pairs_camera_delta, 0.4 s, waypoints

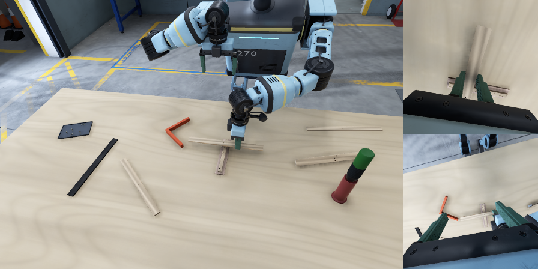R 68 -254 940, 7 70 71, 97 11 -21, 110. L 149 35 966, 7 71 70, -23 70 -68, 25. Base. Camera 767, -7 -71 -70

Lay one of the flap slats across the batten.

R: position x=+0 y=+0 z=+0 | L: position x=+0 y=+9 z=+10 rotation rx=-0.1 ry=+0.0 rz=+0.0 grip=-25 | base forward=+0 left=+0 turn_left=+0.0
